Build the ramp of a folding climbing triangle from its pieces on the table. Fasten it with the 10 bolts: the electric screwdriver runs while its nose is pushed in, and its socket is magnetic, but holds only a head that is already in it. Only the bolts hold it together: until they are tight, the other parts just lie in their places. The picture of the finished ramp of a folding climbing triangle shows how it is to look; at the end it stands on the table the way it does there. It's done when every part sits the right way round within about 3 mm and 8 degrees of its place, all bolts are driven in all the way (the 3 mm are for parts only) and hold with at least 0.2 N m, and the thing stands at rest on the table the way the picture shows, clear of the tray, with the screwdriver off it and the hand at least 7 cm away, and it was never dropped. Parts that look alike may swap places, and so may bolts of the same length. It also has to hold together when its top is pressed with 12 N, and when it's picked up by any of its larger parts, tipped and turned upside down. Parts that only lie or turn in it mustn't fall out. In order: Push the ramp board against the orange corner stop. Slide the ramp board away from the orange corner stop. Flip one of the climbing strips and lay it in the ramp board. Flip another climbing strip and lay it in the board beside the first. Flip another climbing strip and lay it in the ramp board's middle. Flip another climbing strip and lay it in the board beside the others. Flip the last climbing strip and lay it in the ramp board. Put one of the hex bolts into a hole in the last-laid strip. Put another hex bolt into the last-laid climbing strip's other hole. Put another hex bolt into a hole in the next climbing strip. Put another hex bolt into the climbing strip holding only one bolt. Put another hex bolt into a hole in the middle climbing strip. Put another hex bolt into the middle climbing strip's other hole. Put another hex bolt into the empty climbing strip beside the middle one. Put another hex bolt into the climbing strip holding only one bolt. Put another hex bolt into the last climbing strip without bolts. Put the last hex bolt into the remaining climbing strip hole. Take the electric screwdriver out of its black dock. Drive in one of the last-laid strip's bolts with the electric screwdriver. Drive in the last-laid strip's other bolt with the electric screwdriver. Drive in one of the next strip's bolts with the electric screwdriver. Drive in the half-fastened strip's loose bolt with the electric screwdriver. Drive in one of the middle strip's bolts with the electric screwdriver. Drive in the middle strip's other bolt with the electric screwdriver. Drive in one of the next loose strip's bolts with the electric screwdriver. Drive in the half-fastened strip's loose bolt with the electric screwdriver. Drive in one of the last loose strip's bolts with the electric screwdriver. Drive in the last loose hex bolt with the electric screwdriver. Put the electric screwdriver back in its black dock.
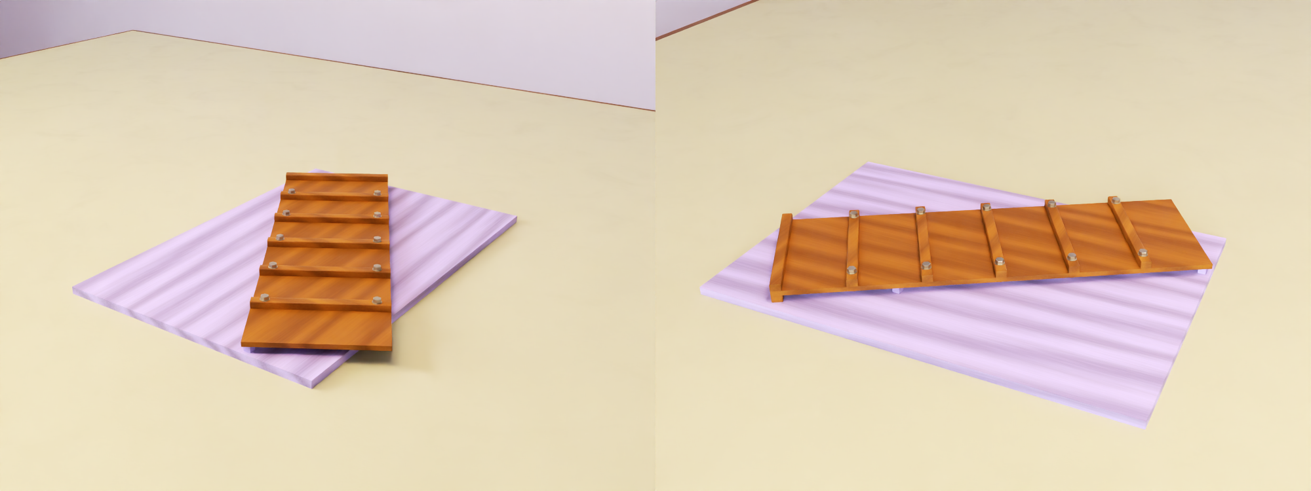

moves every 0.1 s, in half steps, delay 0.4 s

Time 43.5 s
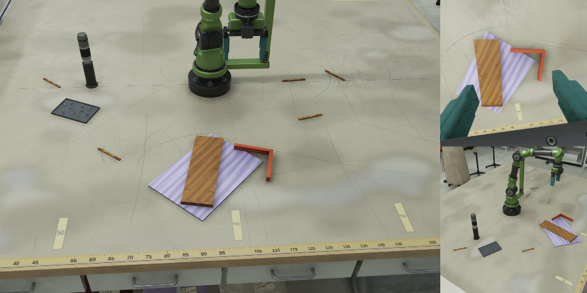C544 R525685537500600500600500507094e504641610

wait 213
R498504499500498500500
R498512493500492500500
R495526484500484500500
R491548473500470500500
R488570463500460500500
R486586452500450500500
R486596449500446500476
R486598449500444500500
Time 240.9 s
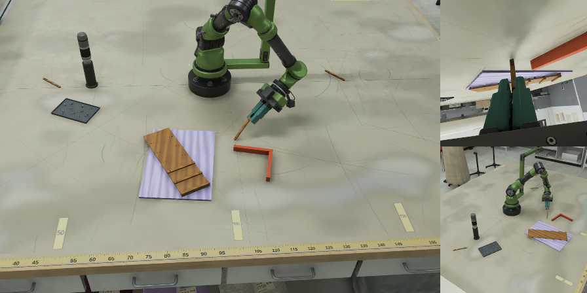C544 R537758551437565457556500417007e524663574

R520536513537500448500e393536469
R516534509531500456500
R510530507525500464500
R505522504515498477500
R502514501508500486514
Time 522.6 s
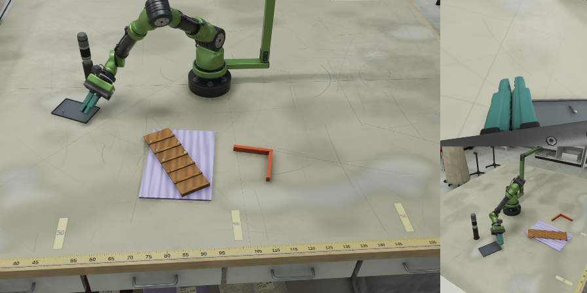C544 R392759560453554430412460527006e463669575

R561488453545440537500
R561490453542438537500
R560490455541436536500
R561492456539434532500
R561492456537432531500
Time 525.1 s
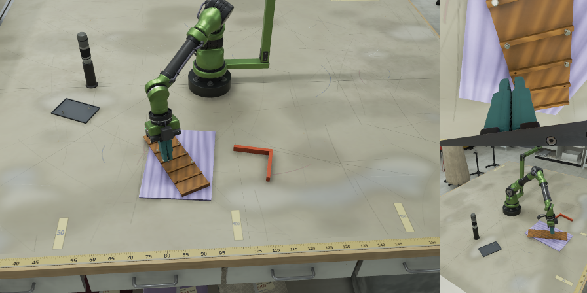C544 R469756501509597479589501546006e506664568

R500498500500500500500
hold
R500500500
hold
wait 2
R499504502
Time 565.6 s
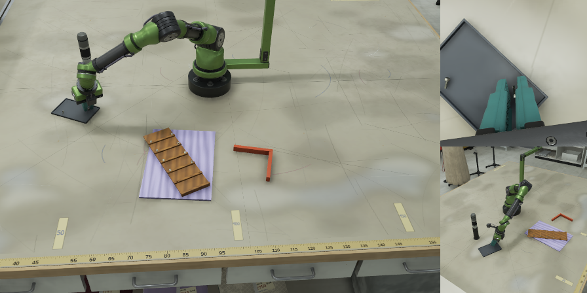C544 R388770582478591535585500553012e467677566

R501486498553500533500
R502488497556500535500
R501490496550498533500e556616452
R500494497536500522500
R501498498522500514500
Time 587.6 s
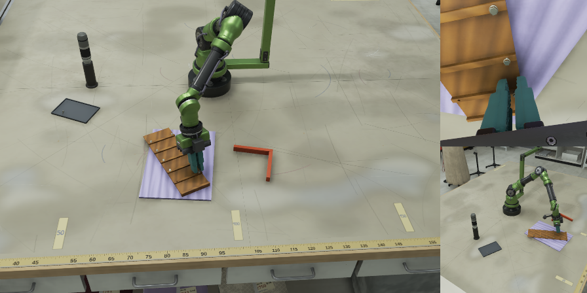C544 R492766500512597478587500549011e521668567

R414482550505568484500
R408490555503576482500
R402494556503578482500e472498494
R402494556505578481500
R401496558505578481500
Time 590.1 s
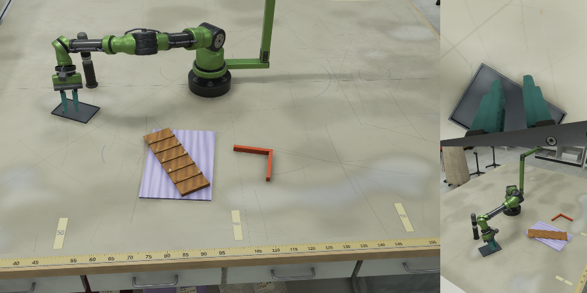C544 R376764568504592460404492472026e449694570

hold
hold
hold
hold
hold
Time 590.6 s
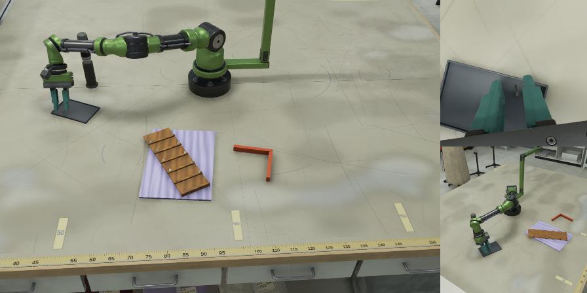C544 R367766573502591459400500495026e440701576

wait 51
R500500500500500500497
R498502499
R497506500
R499512502500502500500
R500514503500502500497
R500514500
R498514499500500500497
R500510500
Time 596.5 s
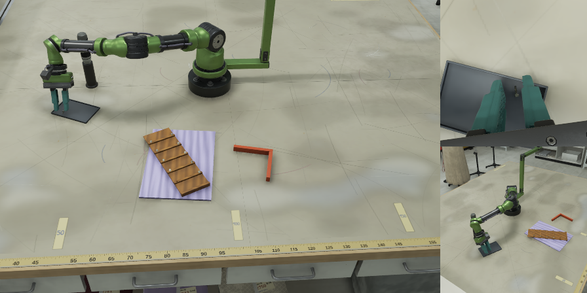C544 R367766572502591459400500494023e440701576

R500506500500502500497
hold
hold
R500502500500500500497
hold
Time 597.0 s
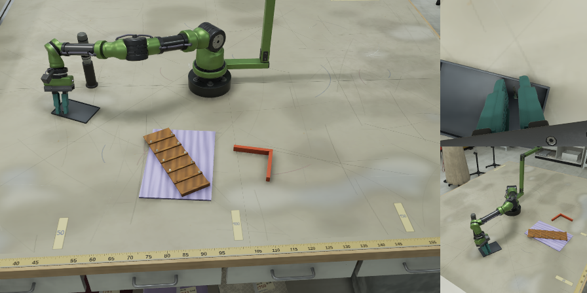C544 R367770573502591459400500495017e440703576

R500502500500498500497
hold
R500502500500500500497
hold
hold
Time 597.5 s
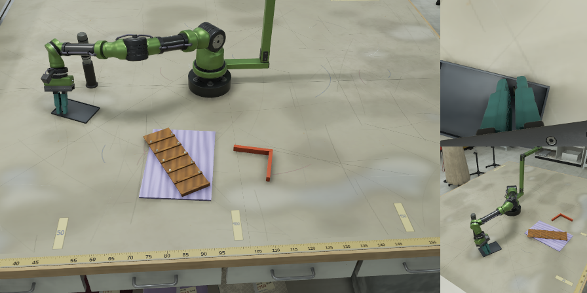C544 R367770573501591459400500496011e440703576

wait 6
R500498500
R502492501501506498500
R506486502503520500500
R512484501504536501500
R517488501503556500500e550502448
R519494502502570501500
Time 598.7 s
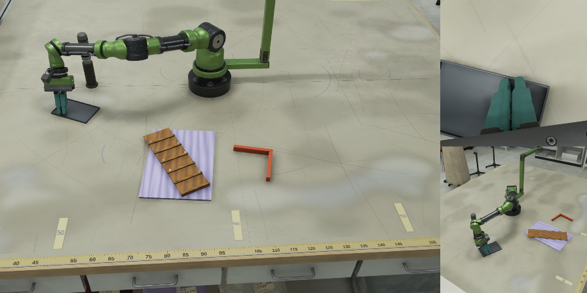C544 R367769573502591459400500496006e440703576

R519502502499568502500
R516508502497558500500
R510514503497540500500
R506516502499522502500
R503512500500510500500
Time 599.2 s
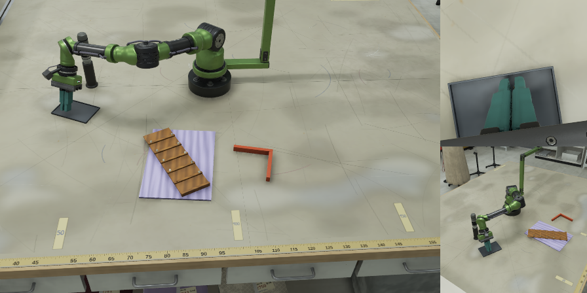C544 R371767573484592465409500541006e450703566

R501506498500502500506
hold
R500502500
hold
hold
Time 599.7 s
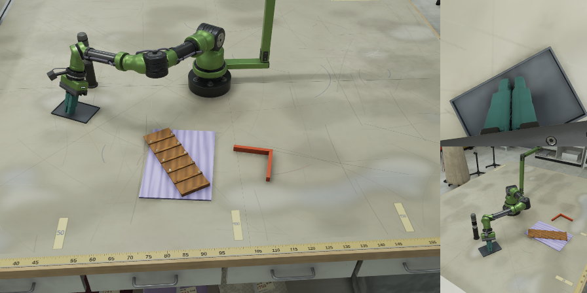C544 R373770573474591469423500564006e457707559

hold
R500500500e500508500
R500496500
R500492500496500502514
R500486500487500510500
R502482501475500519500
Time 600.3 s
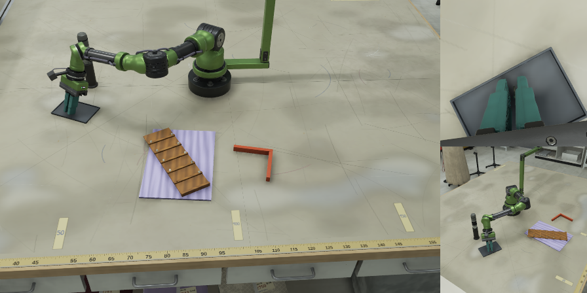C544 R373770573474591468423500563012e457707559

R503484500461500531500
R502486501451500538500e492488507
R502490504448500541500
R502492504454500538500
R500494503468500529500
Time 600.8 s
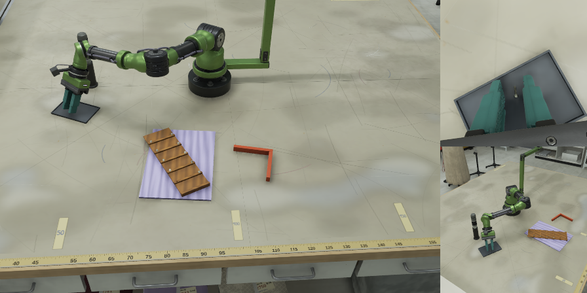C544 R373767573468586460422500563026e458705559

R499496502479500517500
R500498500
hold
hold
hold
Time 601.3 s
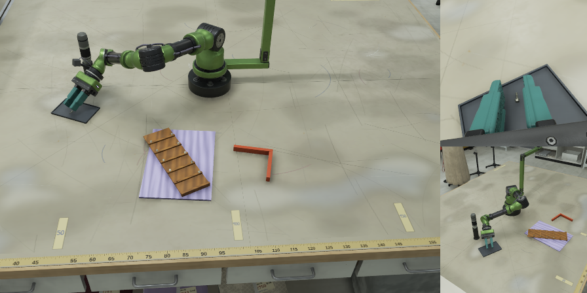C544 R373764574445548432423500563026e454704562

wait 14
R500500500500500500497
R500504500
R501508498
R500512500e501514496
R500514500
R500516500500500500497
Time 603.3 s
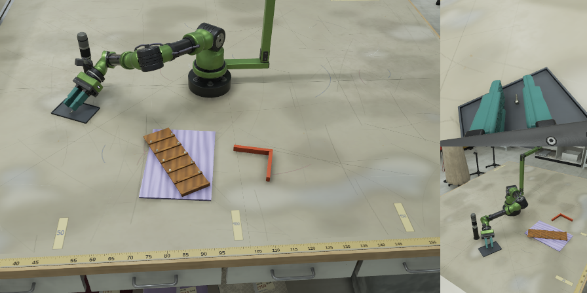C544 R373764574443544430422500563026e453704563

R500514500
R500508500500500500497
R500504500
R501504498500500500497
hold
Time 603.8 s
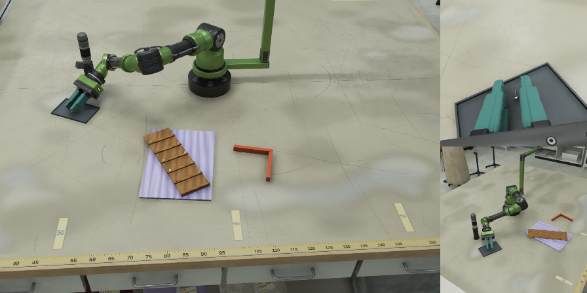C544 R374767574443544430422501563020e452707563

R500504500500500500497
R500504500
R500504500501500498497
hold
R503504500501500498497
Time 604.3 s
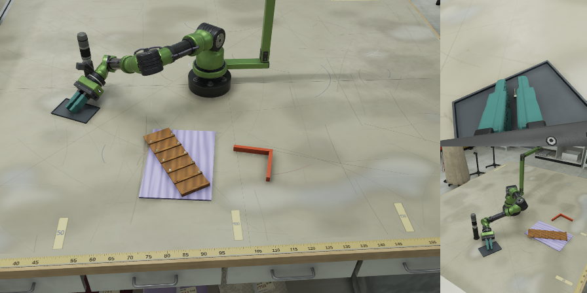C544 R373768574443543430423500563014e452707563

hold
hold
hold
hold
hold
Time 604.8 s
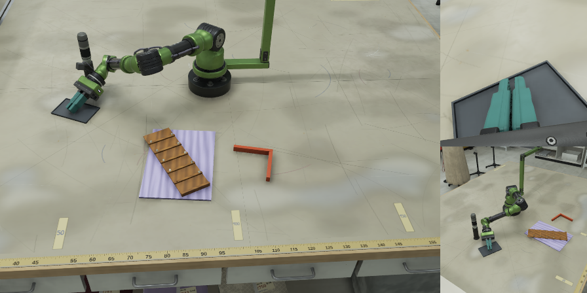C544 R373768574443543430423500563006e452707563

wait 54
R500502500
R500498500
R501492498503500500500
R506480495509498504500
R514472488518494509500
R527468478534486518500e561484463
R540468468551480526500
R550470458564474531500e612500445
R556472452573468533500
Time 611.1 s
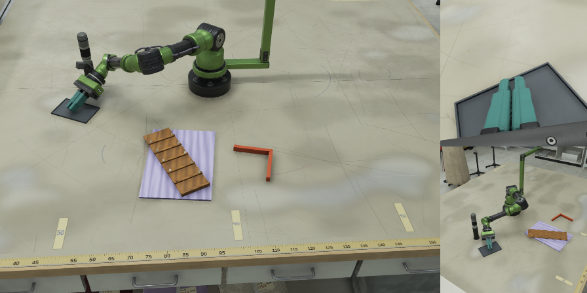C544 R374766574443545431422498563006e454706562

R560476451576462533500e634524459
R562480449576458533500
R563482447575454530500
R563482447574452529500e615536497
R564484446572448525500
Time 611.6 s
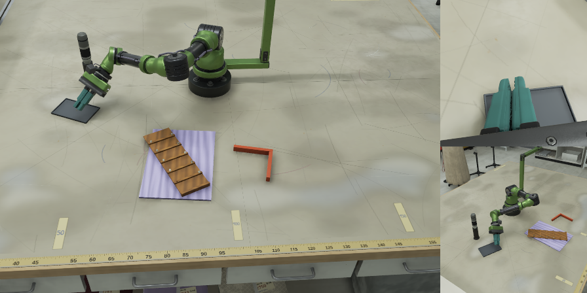C544 R385758564443562446418454534006e478704550

R565488444571446522500
R566488443568444519500e587526518
R569488442565440517500
R571490441563436513500
R571492441563434510500
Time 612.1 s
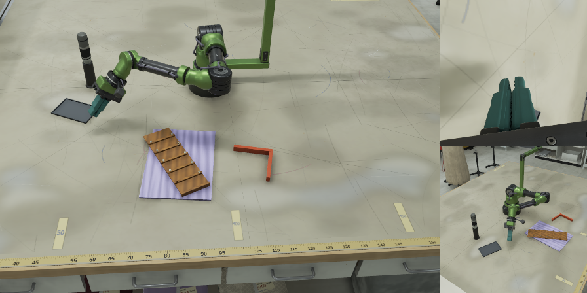C544 R402753550441575470437435459006e511713546

R571494441558432506500e550486523
R572494439553430503500
R571496441548430499500
R569498442545428497500
R570500445540426493500e515450517
